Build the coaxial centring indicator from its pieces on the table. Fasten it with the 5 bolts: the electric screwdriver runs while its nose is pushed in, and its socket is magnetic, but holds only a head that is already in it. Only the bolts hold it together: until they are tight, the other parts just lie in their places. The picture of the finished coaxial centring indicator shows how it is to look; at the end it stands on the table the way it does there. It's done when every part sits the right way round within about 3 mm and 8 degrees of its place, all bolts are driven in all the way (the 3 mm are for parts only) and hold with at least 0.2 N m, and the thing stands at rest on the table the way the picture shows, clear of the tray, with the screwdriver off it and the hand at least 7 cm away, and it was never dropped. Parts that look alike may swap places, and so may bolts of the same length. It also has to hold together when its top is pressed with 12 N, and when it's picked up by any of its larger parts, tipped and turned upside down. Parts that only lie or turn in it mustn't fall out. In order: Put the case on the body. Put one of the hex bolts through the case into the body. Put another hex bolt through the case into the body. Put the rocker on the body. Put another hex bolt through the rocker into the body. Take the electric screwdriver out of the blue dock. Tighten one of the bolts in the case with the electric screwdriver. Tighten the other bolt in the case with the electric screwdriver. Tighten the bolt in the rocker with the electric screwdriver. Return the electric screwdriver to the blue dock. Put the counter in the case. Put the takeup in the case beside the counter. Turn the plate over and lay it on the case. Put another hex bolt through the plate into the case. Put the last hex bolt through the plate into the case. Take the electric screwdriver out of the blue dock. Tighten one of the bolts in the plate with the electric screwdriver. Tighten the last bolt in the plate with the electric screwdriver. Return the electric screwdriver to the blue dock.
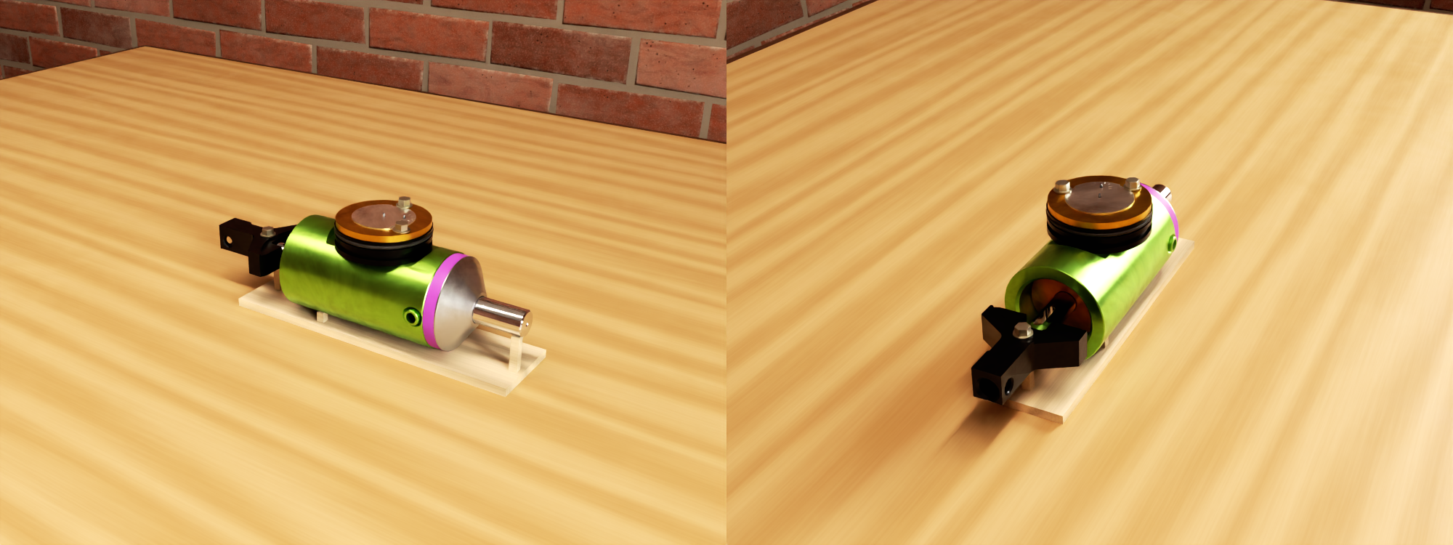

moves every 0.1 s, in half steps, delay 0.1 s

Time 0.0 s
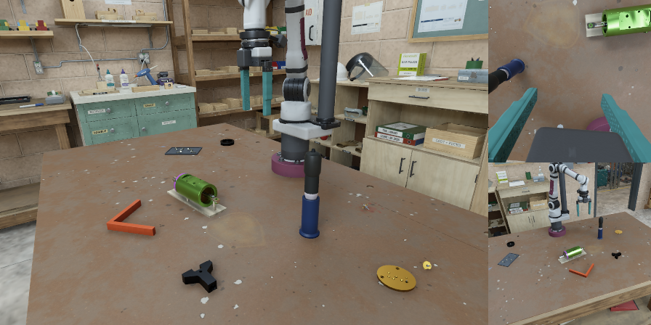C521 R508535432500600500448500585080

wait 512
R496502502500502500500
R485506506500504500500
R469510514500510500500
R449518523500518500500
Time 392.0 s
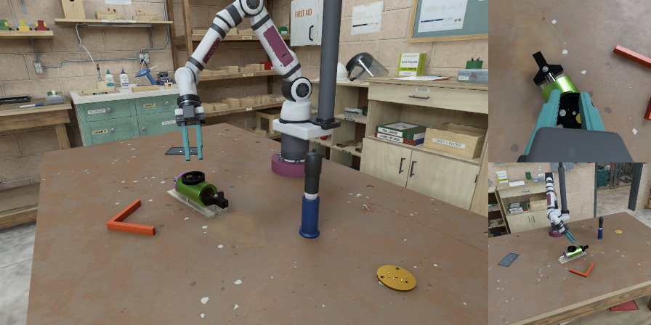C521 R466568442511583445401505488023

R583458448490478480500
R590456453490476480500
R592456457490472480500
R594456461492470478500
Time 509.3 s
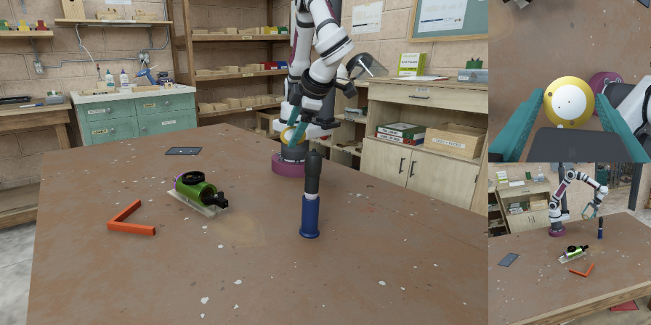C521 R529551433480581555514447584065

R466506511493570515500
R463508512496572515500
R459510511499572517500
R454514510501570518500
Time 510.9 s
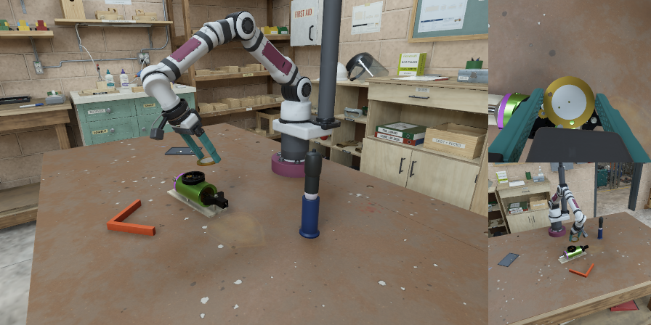C521 R473570446539588527567493426065

R446516514503526515500
R467508507501516511500
R486504502
hold
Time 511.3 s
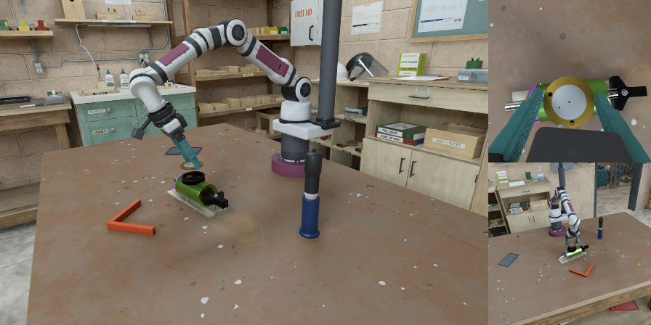C521 R463573448536591522552500415065

R500498500
hold
hold
hold
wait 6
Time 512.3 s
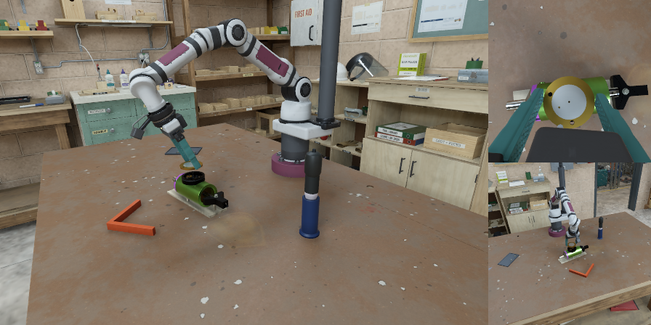C521 R463573448536591522552500415065

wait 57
R500502500
R501508498
R502512497500502500500
R501514498
R503512500
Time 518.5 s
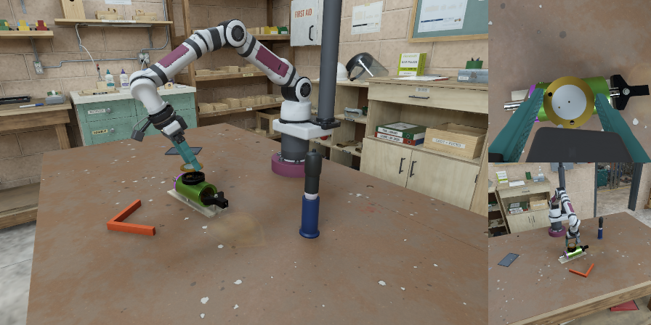C521 R463575448536591522552500415065

R502510501
R500508500
R498506499
hold
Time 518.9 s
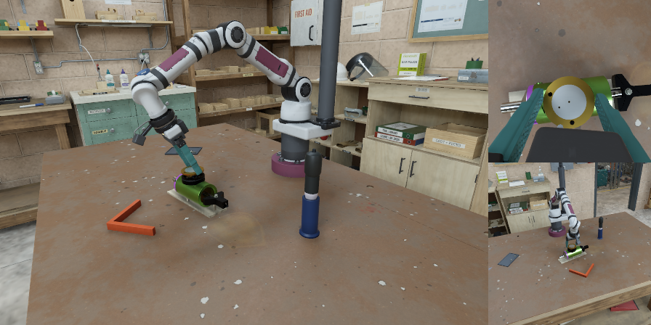C521 R463577448536591522552500414065

R500500500
hold
hold
hold
R500500500
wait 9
R500500503
hold
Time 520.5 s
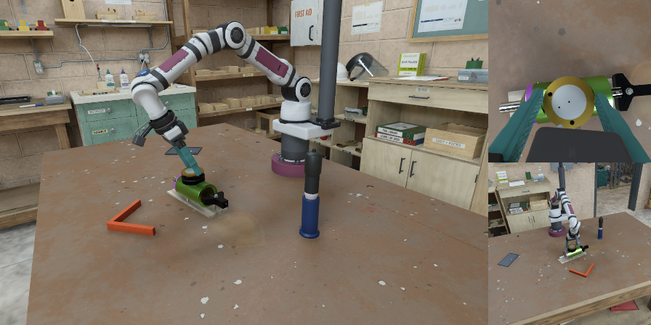C521 R463578448536591521552500414065

R500498500
hold
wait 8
R500500500
R500502500
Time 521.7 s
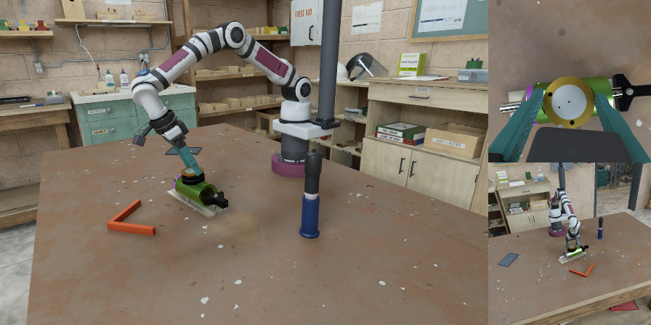C521 R463578448536591521552500414065

R500504500
R500504500
R500504500
R500504500
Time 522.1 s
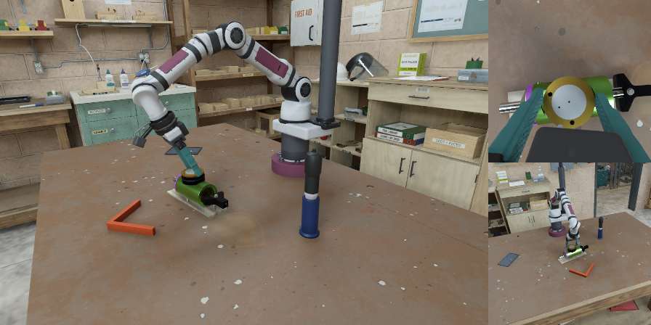C521 R463579448536591521552500414065

R500506500
R500506500
R500504500
R500502500
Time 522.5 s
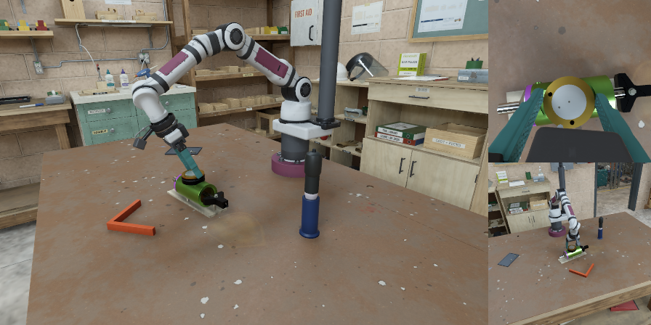C521 R463580448536591521552500414065

R500502500
R500502500
hold
hold
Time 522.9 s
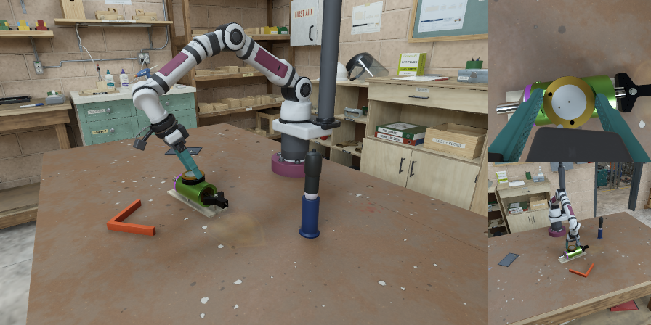C521 R463581448536591521552500414065

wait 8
R500500500500500500514
R500500500500500500509
hold
hold
hold
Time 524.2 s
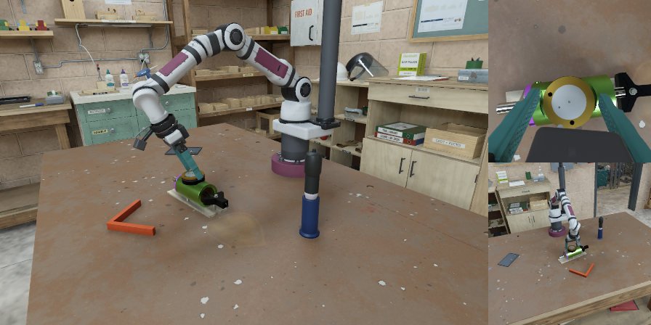C521 R463581448536591521552500414074

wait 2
R499492502
R496478499
R494470498
R494468495
R495476496
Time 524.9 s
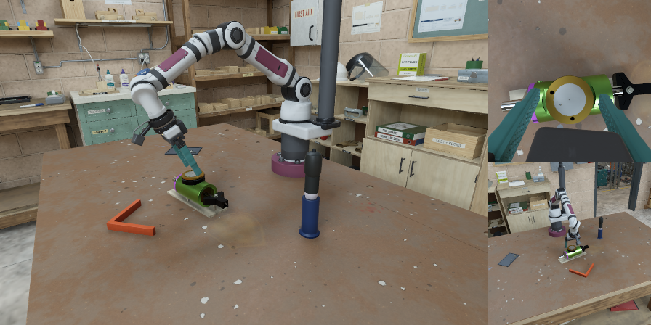C521 R462577448536591521552500414074

R498488499
hold
hold
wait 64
R498500506500502500460
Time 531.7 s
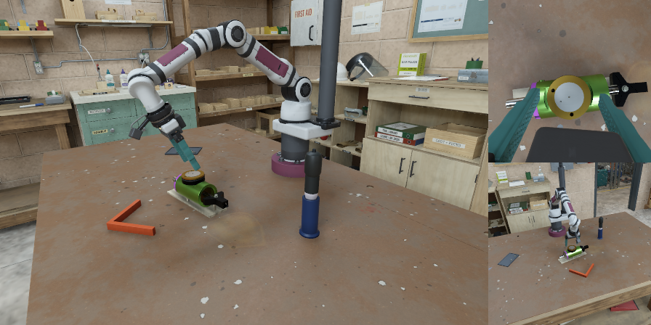C521 R462573447536591521552500414074

R495500516502504501460
R491500534500508503460
R488500554498514503460
R484502576498520503460
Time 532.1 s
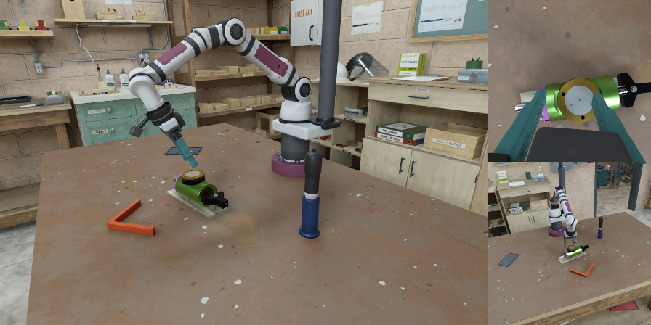C521 R460574453536591519548500412050

R481504592498524506500
R480506601499526507500
R479506605499526507500
R480506606499526507500
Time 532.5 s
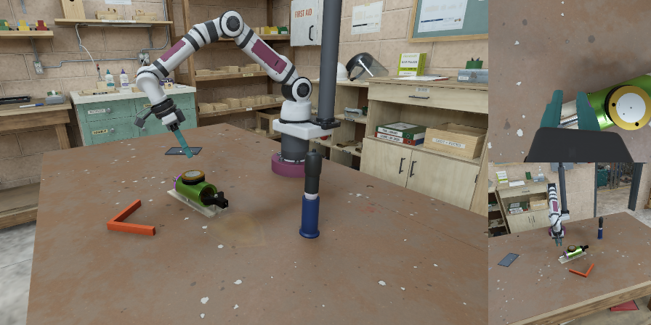C521 R456575472535593511531500405017

R480504606499528507500
R479506608501528508500
R479512608501526508500
R477516607501526508500
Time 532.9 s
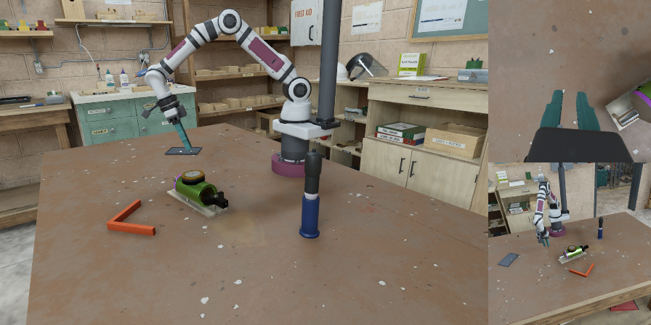C521 R451576495530595502510499401017

R477518607504526508500
R476518606504524508500
R476516606504524508500
R479516605503524505500
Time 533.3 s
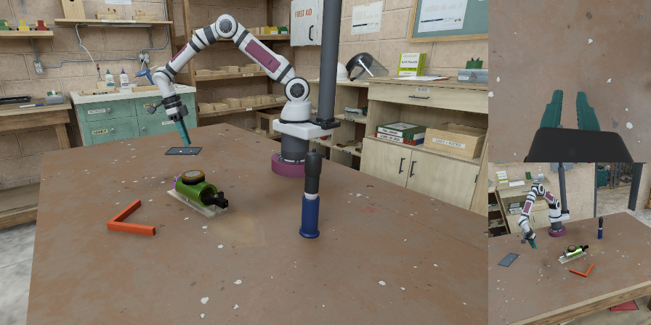C521 R446580518525597497491499400017

R480518606503522505500
R480520606505522507500
R482520608505522507500
R487518601505518507500
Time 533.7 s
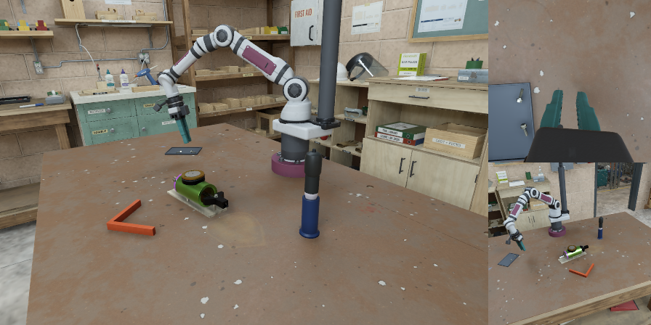C521 R442584541521598494473500404017

R490518591505516507500
R492514572503512505500
R496510550503508502500
R498506529503504502500
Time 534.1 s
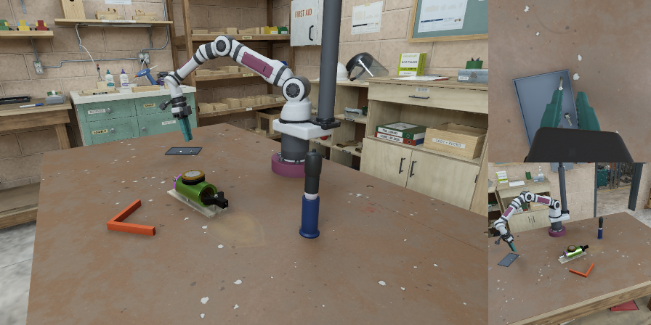C521 R440587558517598493463500407017

R497504513
hold
hold
hold
hold
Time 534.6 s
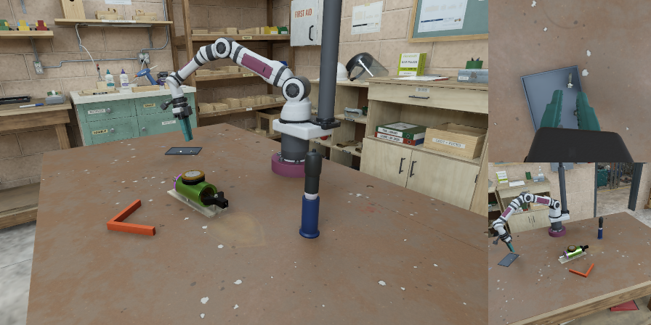C521 R439587561516599494462500408017

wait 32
R500502500
R500508500
R500516500
R502526501
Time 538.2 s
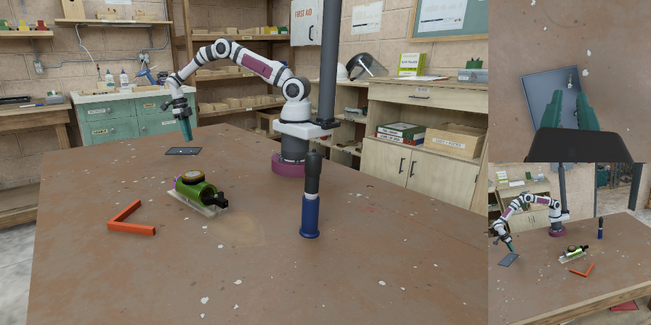C521 R439589561516599494462501408017

R503534500
R503538500
R501536498
R500530500
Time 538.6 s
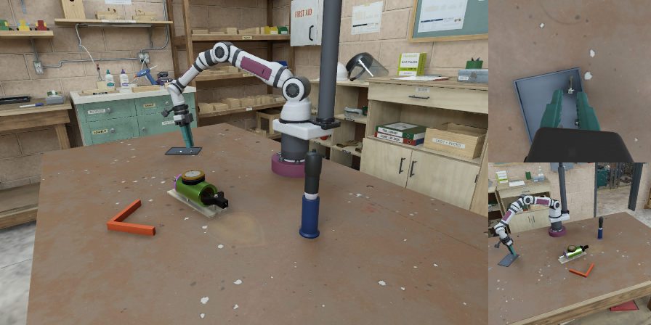C521 R440596561516599494462500408017

R502522501
R500514500
R500508500
R500506500
